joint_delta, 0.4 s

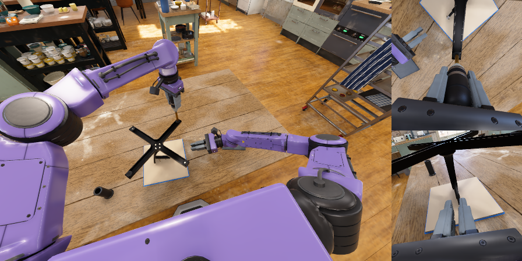R joints 46 63 93 104 -5 -36 70, 429 -92 126, 17 95 -28, 98 -18 0, 13. L joints 109 0 74 59 -33 -104 33, 560 -42 336, 0 -1 -100, 82 58 0, 34. Torso joints 810. Base. Camera 119 -19 754, 54 -15 -83, -27 -96 0

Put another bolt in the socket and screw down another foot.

R500499500499500499500500 L495500496503493509496466 B500500500
